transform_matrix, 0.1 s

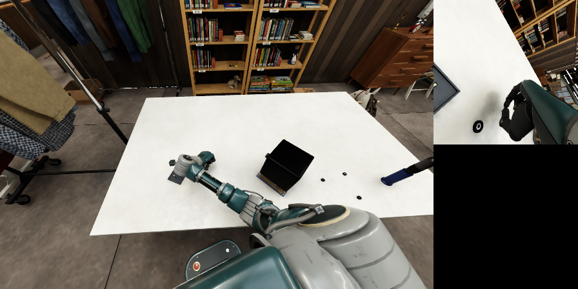R 501 -141 24, -16 -35 -92, 78 -62 10, 0, tips 17 37 105, 19 53 107, 7 45 63, -10 43 56, -22 42 51. Base. Head -22 52. Camera 122 -30 714, 57 -23 -79, -38 -93 0
matrix: 0.606 0.778 -0.165 0.501 0.702 -0.620 -0.351 -0.141 -0.375 0.097 -0.922 0.024; gripper: 0.000; thumb: 0.017 0.037 0.105; index: 0.019 0.053 0.107; middle: 0.007 0.045 0.063; ring: -0.010 0.043 0.056; little: -0.022 0.042 0.051
base: 0.000 0.000 0.000
head: -0.386 0.909

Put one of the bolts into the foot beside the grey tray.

thumb: 0.018 0.041 0.104; index: 0.020 0.050 0.105; middle: 0.007 0.045 0.062; ring: -0.010 0.044 0.056; little: -0.021 0.041 0.052
head: -0.388 0.909
